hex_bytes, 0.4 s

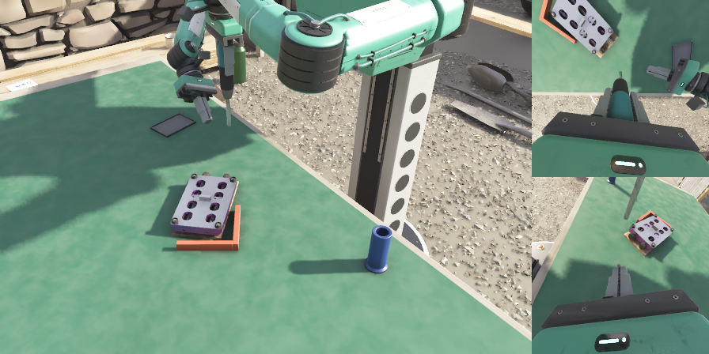R -160 681 1191, 36 56 -75, -65 -42 -63, 2. L -93 490 1100, 1 100 0, -43 0 90, 34. Base. Camera 1527, 0 59 80, 100 0 0

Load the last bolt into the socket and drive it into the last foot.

9F0829A616CEBF9D35FFB800800800800800800C7A800800800
